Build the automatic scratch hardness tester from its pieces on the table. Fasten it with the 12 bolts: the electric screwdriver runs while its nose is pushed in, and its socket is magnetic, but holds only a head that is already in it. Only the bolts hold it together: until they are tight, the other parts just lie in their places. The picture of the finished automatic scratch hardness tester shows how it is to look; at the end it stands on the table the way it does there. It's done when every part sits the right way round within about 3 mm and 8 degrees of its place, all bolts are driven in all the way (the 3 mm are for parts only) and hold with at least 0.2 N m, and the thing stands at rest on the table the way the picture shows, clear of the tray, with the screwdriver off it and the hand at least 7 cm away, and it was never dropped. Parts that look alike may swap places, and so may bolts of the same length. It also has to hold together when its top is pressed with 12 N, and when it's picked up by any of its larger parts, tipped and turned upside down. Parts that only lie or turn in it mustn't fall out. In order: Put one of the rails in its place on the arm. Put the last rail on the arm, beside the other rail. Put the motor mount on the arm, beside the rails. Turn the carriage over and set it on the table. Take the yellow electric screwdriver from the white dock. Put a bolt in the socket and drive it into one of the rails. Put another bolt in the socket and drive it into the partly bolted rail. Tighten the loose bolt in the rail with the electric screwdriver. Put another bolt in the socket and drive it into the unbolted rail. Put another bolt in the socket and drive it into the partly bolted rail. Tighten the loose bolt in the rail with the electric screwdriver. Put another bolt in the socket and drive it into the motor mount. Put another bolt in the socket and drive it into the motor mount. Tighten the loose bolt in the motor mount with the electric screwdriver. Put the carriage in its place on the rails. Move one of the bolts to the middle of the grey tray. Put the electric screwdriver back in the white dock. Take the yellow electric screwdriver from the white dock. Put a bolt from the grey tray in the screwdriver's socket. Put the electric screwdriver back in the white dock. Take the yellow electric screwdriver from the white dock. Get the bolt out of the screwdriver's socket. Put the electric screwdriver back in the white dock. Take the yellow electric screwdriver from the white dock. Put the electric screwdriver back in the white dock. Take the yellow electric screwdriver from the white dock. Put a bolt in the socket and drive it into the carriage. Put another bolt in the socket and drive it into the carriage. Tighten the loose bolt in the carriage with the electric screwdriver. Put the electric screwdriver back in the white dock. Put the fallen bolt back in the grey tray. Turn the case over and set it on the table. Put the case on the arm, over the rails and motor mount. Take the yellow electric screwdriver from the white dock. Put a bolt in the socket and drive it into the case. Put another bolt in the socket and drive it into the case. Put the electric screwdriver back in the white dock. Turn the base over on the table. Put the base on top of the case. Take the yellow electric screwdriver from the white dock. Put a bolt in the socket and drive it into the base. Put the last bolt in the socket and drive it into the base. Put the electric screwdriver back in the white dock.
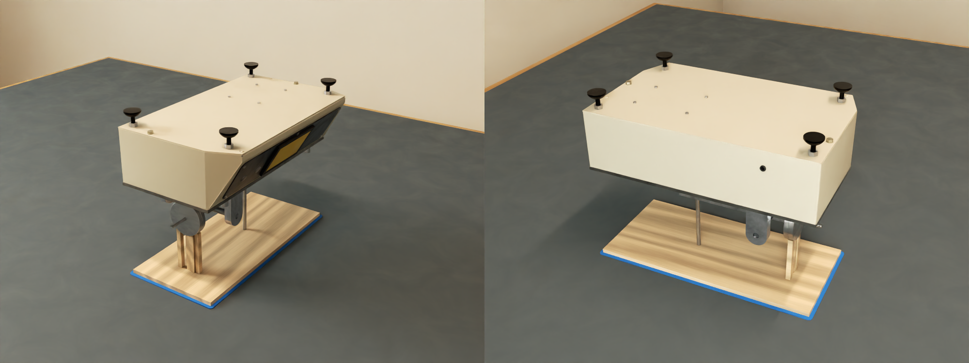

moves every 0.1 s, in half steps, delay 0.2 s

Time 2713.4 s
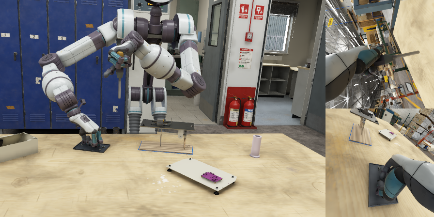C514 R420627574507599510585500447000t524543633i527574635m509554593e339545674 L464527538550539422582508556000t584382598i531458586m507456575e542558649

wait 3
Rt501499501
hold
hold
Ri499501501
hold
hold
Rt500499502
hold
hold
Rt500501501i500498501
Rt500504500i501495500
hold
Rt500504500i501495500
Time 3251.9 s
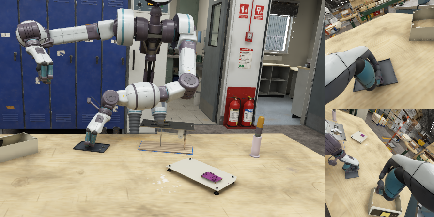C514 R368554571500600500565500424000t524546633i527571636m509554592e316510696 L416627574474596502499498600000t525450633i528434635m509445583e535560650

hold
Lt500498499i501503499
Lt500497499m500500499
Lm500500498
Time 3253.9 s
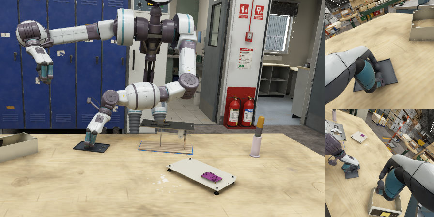C514 R368555572500600500565500424000t524546633i527571636m509554592e316510696 L417627574474596502499498600002t525458633i527426635m509446590e535560650

L505484497
L515468497t500499500
L529454496
L544444494t500498499e547478487
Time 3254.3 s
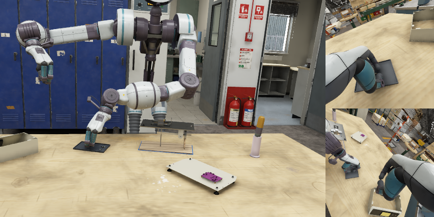C514 R368555571500600500565500424000t524546633i527571636m509554592e316510696 L417625574474596502499498600004t524460634i527426635m509446593e535560650

L546448495
L536460495t500499500
L521478498
L509488498500500498500
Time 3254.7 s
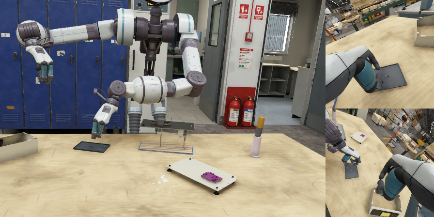C514 R368554571500600500565500424000t524546633i527571636m509554592e316510696 L426614573474596501499499600002t524458633i527426635m509446593e544556648

hold
L498500500
hold
hold
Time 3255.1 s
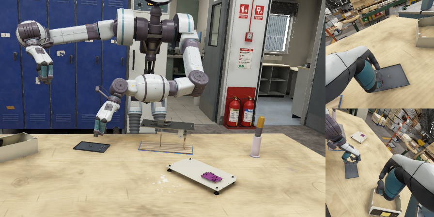C514 R368555571500600500565500424000t524546633i527571636m509554592e316510696 L427612573474597502499498600002t524458633i527426635m509446593e547555648

hold
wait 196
L508498502
L520494504500502500500
L539486508500502498500e543490498
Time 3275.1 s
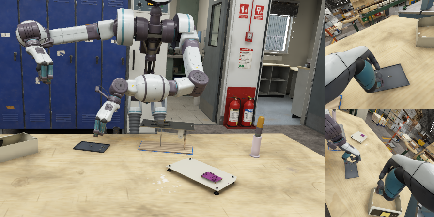C514 R368555571500600500565500424000t524546633i527571636m509554592e316509696 L427612573474597502499498600002t524458633i527426635m509446593e547555648

L561474512500504498500
L580466518501506496500
L590462521501506496500e589476511
L593460524501506496500
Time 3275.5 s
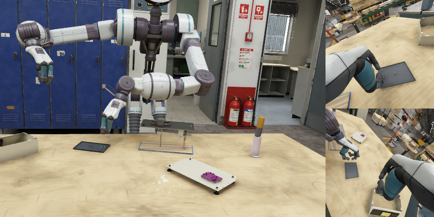C514 R368555571500600500565500424000t524546633i527571636m509554592e316510696 L437608575476597502501499600002t524458633i527426635m509446593e555553648

L593460524501506494500e593470516
L592464528501506494500
L594464528501506494500e591468524
L595466527501506494500
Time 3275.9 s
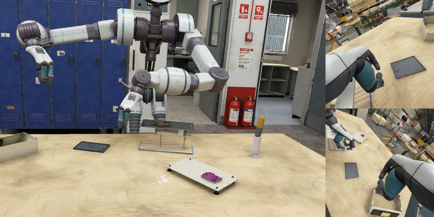C514 R368555572500600500565500424000t524546633i527571636m509554592e316510697 L457600580479598502505499600002t524458633i527426635m509446593e574549651

L597466527503506496500e588462531
L597470527503508496500
L597468525501508494500
L597470525501506494500e581460542
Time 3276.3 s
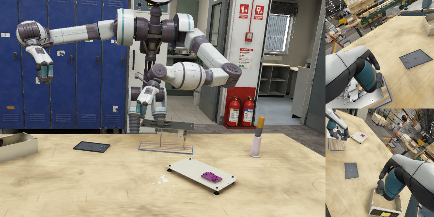C514 R368555571500600500565500424000t524546633i527571636m509554592e316510697 L477593586482598502510499600002t524458633i527426635m509446593e593542657

L595470525501506494500
L595472525501506496500
L595472525501506496500e575456555
L595472525501506494500
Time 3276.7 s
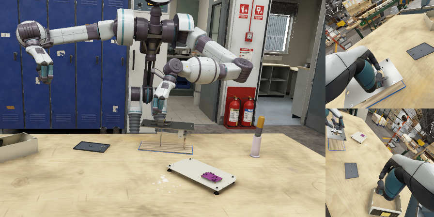C514 R368555571500600500565500424000t524546633i527571636m509554592e316510697 L497586591486599502514500599002t524458633i527426635m509446593e611534667

L595468525501506494500
L595470525501506496500e565452566
L595470523501506496500
L595472523501506496500
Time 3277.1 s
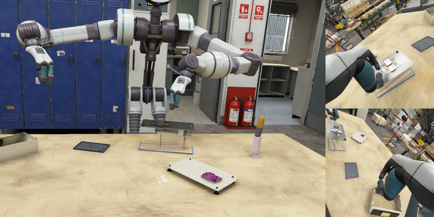C514 R368555571500600500565500424000t524546633i527571636m509554592e316510697 L518580596489599502519500598002t524458633i527426635m509446593e626526679

L595476525501506496500
L597474525499506496500e550452577
L597472525499506496500
L595470527499506496500
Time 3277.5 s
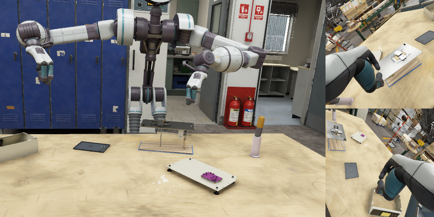C514 R368555571500600500565500424000t524546633i527571636m509554592e316510697 L538574601492600502523500597002t524458633i527426635m509446593e638516695

L593470526501506496500
L595470525501506496500
L595470523499506496500
L591472524499506496500
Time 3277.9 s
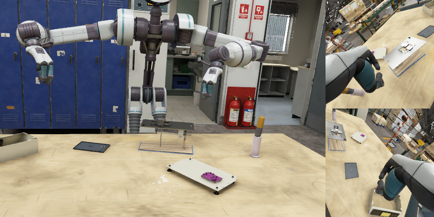C514 R368554572500600500565500424000t524546633i527571636m509554592e316510697 L558568607496600501527500596002t524458633i527426635m509446593e647507712

L587470523501504496500e515460568
L574474518501504496500
L553480512
L529494508500502498500
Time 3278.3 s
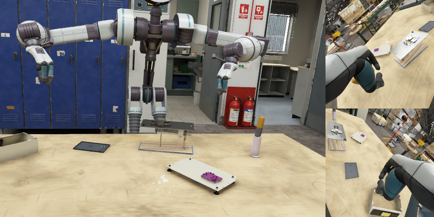C514 R368554571500600500565500424000t524546633i527571636m509554592e316510697 L577561612499600500531500595002t524458633i527426635m509446593e652499728

L512496502
hold
hold
hold
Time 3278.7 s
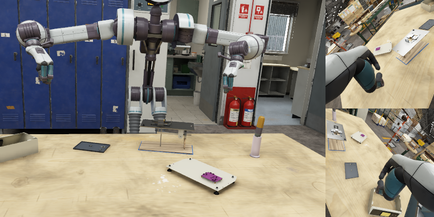C514 R368555571500600500565500424000t524546633i527571636m509554592e316509696 L583560613500600500532500595002t524458633i527426635m509446593e653496735

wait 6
B502498500
B505494500
L500500498 B508490500
B512485500
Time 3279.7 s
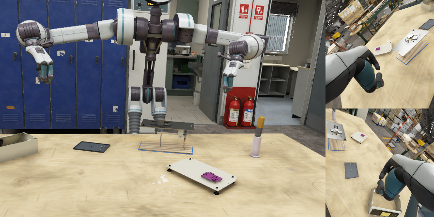C514 R368554571500600500565500424000t524546633i527571636m509554592e316509696 L583560613500600500532500595002t524458633i527426635m509446593e653496734

B516481500
B519477499
B522473499
B525470500
